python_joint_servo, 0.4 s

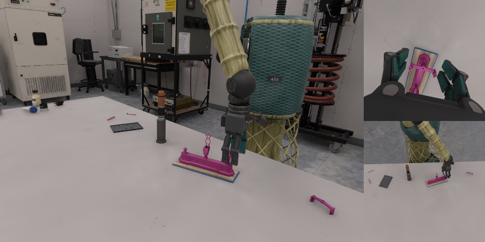R joints 134 14 19 116 -47 -31 -29, 650 -150 83, -3 1 -100, 97 -25 -3, 79. Torso joints 603. Camera 1378 -160 429, -92 -22 -32, -24 97 3
arm.servo_j([2.331, 0.238, 0.326, 2.021, -0.821, -0.542, -0.498])
arm.gripper.move(0.079)
torso.move(0.603)

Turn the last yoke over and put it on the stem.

arm.servo_j([2.358, 0.252, 0.337, 2.023, -0.806, -0.574, -0.512])
